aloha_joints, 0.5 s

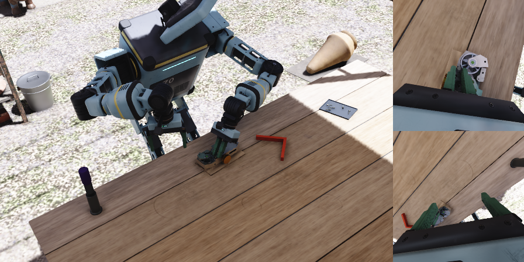R joints 137 47 -89 86 -80 104 71, 556 -302 267, 0 0 -100, -51 -86 0, 104. L joints 100 20 -80 96 75 -62 -7, 506 -61 60, 8 -53 -84, -99 -16 1, 14. Torso joints 357. Base. Camera 1666 -848 1288, -67 41 -62, 57 82 -8
[1.747, 0.347, -1.396, 1.682, 1.316, -1.087, -0.124, 0.13, 2.387, 0.816, -1.549, 1.507, -1.389, 1.809, 1.247, 0.94, 0.357, 0.000, 0.000, 0.000]

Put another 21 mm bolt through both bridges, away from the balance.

[1.802, 0.373, -1.370, 1.729, 1.368, -1.131, -0.099, 0.21, 2.383, 0.816, -1.551, 1.508, -1.391, 1.807, 1.247, 0.94, 0.359, 0.000, 0.000, 0.000]
